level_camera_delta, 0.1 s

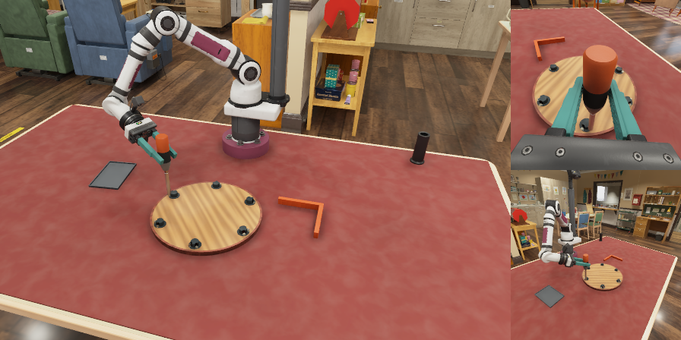R -239 571 953, 70 37 -62, -66 0 -75, 34. Camera 724, 1 54 84, 100 -1 0

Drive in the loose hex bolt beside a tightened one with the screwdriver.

R501503500500500500490
